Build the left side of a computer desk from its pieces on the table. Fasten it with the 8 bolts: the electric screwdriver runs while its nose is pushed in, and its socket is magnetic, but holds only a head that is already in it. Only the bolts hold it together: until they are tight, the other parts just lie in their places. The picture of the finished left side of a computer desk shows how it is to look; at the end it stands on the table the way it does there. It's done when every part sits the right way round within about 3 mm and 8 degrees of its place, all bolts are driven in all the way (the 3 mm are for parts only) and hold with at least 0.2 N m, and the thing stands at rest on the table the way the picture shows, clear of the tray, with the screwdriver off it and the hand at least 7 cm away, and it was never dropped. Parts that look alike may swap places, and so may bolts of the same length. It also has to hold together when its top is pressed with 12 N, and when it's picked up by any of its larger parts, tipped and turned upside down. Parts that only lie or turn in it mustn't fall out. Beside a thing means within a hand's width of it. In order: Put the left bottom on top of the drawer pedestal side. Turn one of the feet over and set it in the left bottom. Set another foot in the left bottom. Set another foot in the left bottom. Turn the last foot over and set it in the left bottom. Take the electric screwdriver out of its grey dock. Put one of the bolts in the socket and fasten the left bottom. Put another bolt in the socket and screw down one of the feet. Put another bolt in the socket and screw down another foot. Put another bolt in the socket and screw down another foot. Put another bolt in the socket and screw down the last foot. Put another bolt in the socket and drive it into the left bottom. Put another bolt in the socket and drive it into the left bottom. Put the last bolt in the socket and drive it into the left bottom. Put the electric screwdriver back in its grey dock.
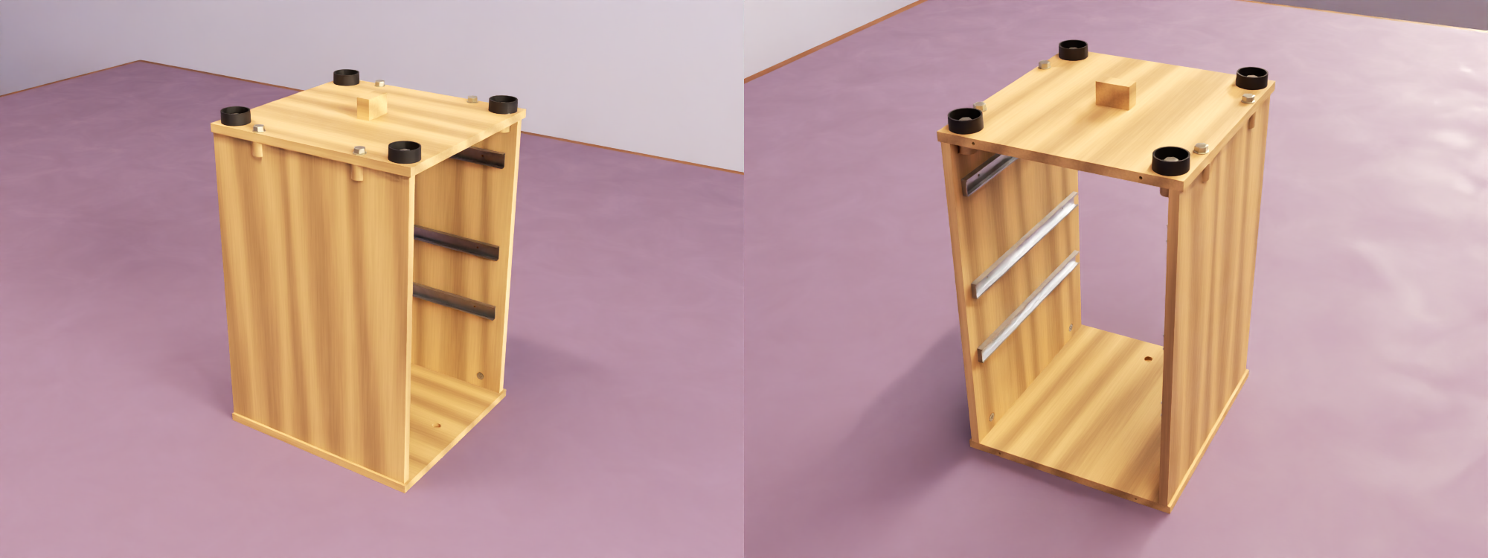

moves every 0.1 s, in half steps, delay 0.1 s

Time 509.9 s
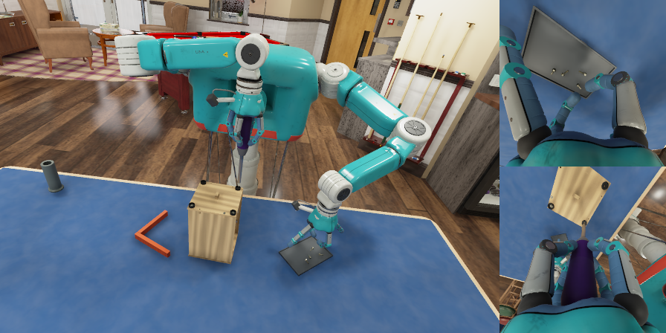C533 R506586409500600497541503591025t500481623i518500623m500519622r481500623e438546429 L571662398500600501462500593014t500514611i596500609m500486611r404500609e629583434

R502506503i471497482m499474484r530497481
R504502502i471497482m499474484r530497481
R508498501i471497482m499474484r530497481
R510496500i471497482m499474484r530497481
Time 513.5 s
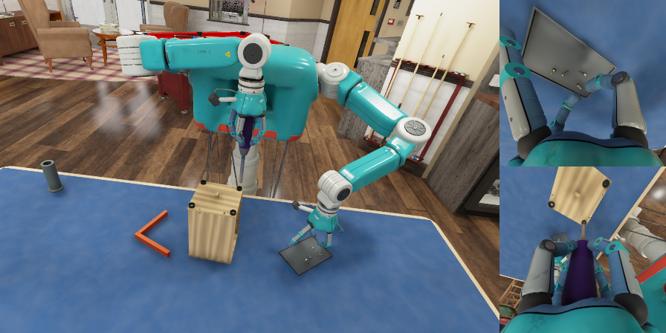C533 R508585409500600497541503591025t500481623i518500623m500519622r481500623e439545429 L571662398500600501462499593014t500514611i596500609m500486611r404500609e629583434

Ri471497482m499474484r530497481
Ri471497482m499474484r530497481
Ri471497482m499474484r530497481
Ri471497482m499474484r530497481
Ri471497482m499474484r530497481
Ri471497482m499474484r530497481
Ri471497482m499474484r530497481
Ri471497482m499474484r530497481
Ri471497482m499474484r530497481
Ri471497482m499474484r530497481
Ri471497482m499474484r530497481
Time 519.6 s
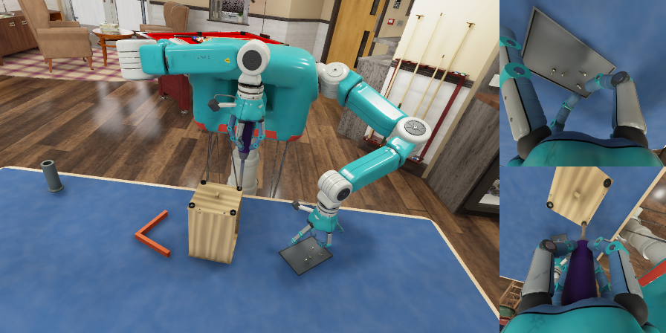C533 R508589409500600496541503591025t500481623i518500623m500519622r481500623e438547428 L571662398500600501462500593014t500514611i596500609m500486611r404500609e629583434

Ri471497482m499474484r530497481
Ri471497482m499474484r530497481
R500504500i471497482m499474484r530497481
R503496500i471497482m499474484r530497481
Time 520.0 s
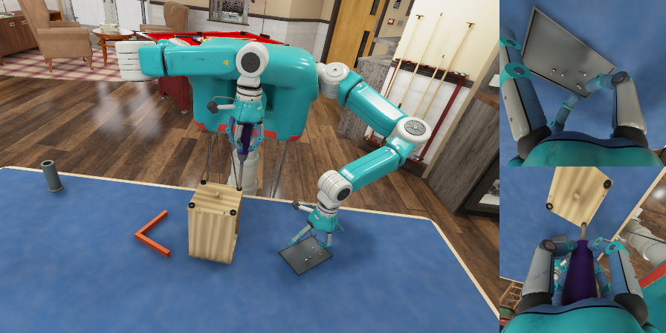C533 R507590409500600497541503591025t500481623i518500623m500519622r481500623e438548428 L571662398500600501462499593014t500514611i596500609m500486611r404500609e629584434

R504496502i471497482m499474484r530497481
R502496503i471497482m499474484r530497481
R501496504i471496482m499474484r530497481
R499496506i471496482m499474484r530497481
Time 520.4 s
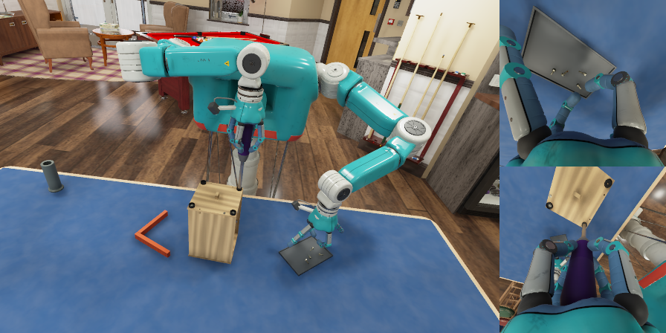C533 R508590409500600497541503591025t500481623i518500623m500519622r481500623e439548428 L571662398500600501462500593014t500514611i596500609m500486611r404500609e629583434

R499496506i471496482m499474484r530497481
R498496504i471496482m499474484r530497481
R497496502i471496482m499474484r530497481
R498496501i471496482m499474484r530497481
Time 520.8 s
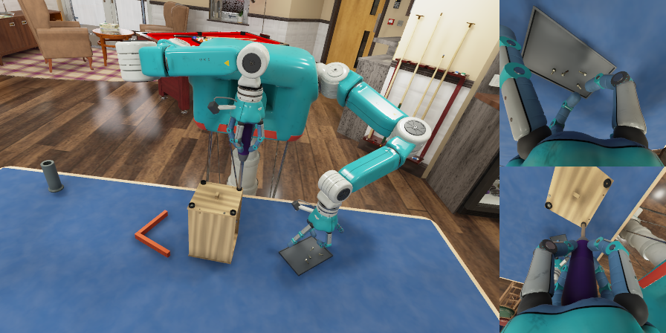C533 R507590409500600496541503591025t500481623i518500623m500519622r481500623e438548428 L571662398500600501462500593014t500514611i596500609m500486611r404500609e629583434

R503496500i471496482m499474484r530497481
Ri471496482m499474484r530497481
Ri471496482m499474484r530497481
Ri471496482m499474484r530497481
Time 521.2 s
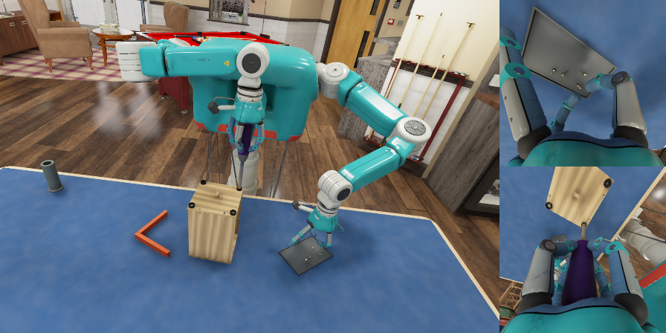C533 R507590409500600497541503591025t500481623i518500623m500519622r481500623e438548428 L571662398500600501462500593014t500514611i596500609m500486611r404500609e629583434

Ri471496482m499474484r530497481
Ri471496482m499474485r530497481
Ri471496482m499474485r530497481
Ri471496482m499474485r530497481
R501496502i471496482m499474484r530497481
Ri471496482m499474484r530497481
Ri471496482m499474484r530497481
Ri471496482m499474484r530497481
Ri471496482m499474484r530497481
Ri471496482m499474484r530497481
R500494503i471496482m499474484r530497481
Ri471496482m499474484r530497481
R500498503i471496482m499474484r530497481
R501502502i471496482m499474484r530497481
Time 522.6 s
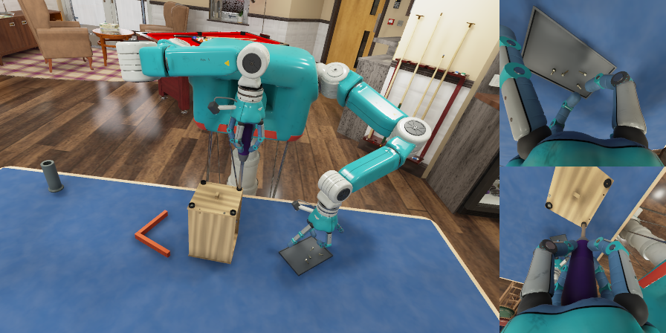C533 R508590409500600497541503591025t500481623i518500623m500519622r481500623e438548428 L571662398500600501462499593014t500514611i596500609m500486611r404500609e629583434

R500506503i471496482m499474484r530497481
R500508503i471496482m499474484r530497481
R498506501i471496482m499474484r530497481
R497504500i471496482m499474484r530497481
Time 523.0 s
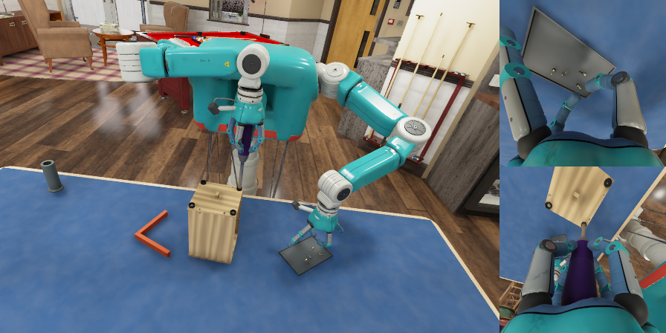C533 R508590409500600496541503591025t500481623i518500623m500519622r481500623e438548428 L571662398500600500462500593014t500514611i596500609m500486611r404500609e629583434

Ri471496482m499474484r530497481
R502504499i471496482m499474484r530497481
R503504500i471496482m499474484r530497481
R504504502i471496482m499474484r530497481
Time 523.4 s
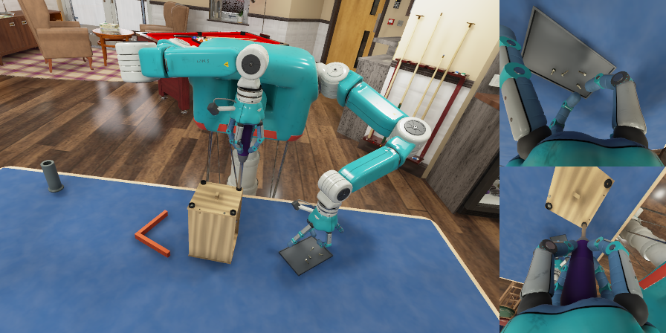C533 R508591409500600496541503591025t500481623i518500623m500519622r481500623e438549428 L571662398500600501462500593014t500514611i596500609m500486611r404500609e629583434

R501504504i471496482m499474484r530497481
Ri471496482m499474484r530497481
R498504504i471496482m499474484r530496481
R498504504i471496482m499474484r530496481
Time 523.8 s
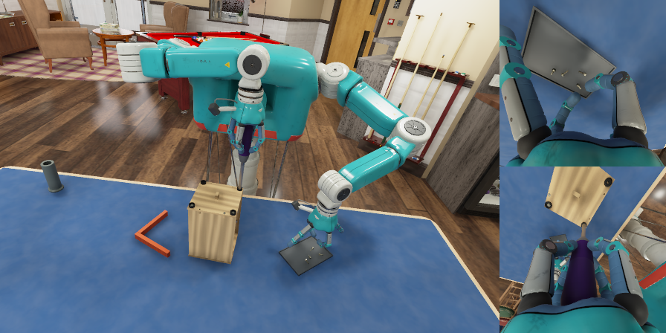C533 R508591409500600496540504591025t500481623i518500623m500519622r481500623e438549428 L571662398500600501462500593014t500514611i596500609m500486611r404500609e629583434

R497504502i471496482m499474484r530496481
Ri471496482m498474484r530496481
R500506500i471496482m498474484r530496481
R500508500i471496482m498474484r530496481
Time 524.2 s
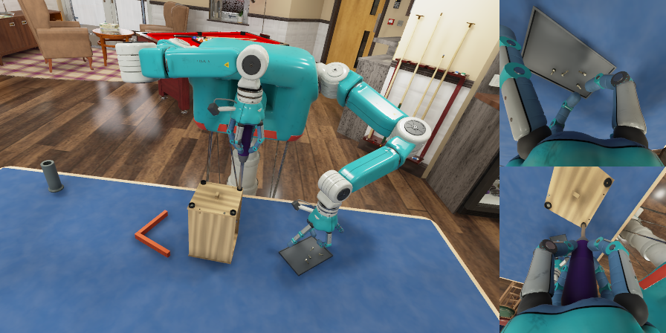C533 R508591409500600496541504591025t500481623i518500623m500519622r481500623e438549428 L571662398500600501462500593014t500514611i596500609m500486611r404500609e629583434

R500510500i471496482m498474484r530496481
R501512502i471496482m498474484r530496481
R502512503498500504500i471496482m498474484r530496481
R505512504497500507500i471496482m498474484r530496481
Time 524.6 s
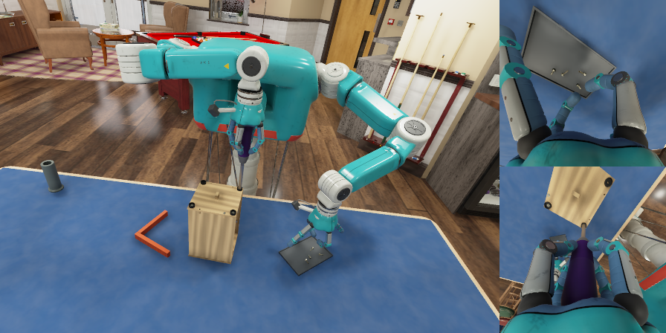C533 R508592409500600496541504591025t500481623i518500623m500519622r481500623e439549428 L571662398500600500462500593014t500514611i596500609m500486611r404500609e629583434

R506512505497500507500i471496482m498474484r530496481
R506514505496500505500i471496482m498474484r530497481
R505514507495500506500i471496482m498474485r530496481
R505514507496500508500i471496482m498474485r530497481
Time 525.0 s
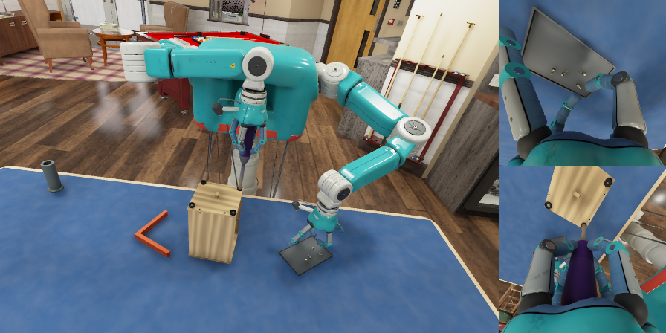C533 R509592410496600493540508591025t500481623i518500623m500519622r481500623e441548428 L571662398500600500462500593014t500514611i596500609m500486611r404500609e629583434

R506514505497500507500i471496483m498474485r530496482
R505516504496500505500i471496483m498474485r530496482
Ri471496482m498474485r530496481
R498514501501500502500m500473484r530500482
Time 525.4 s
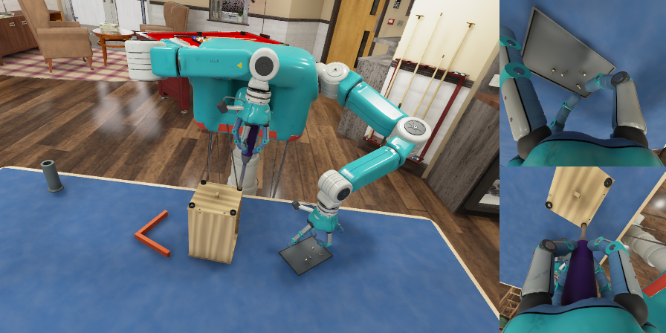C533 R510592411492599489540513591025t500481622i518500623m500519622r481500623e444547428 L571662399500600500462500593014t500514611i596500609m500486611r404500609e629583434

hold
hold
R497514500
hold
